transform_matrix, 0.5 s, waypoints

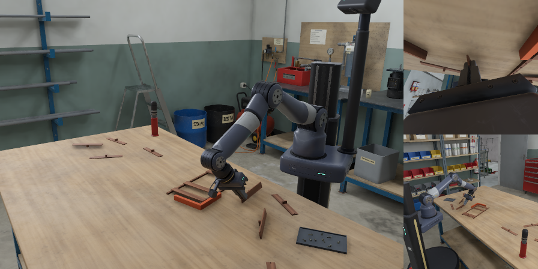R 520 -130 32, -55 29 -78, -11 -95 -28, 4. Base. Camera 1669 334 660, -83 -47 -30, -49 87 0
matrix: 0.828 -0.110 -0.550 0.520 0.067 -0.954 0.292 -0.130 -0.557 -0.279 -0.782 0.032; gripper: 0.004
base: 0.000 0.000 0.000

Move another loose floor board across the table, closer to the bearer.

matrix: 0.828 -0.110 -0.550 0.520 0.067 -0.954 0.292 -0.130 -0.557 -0.279 -0.782 0.028
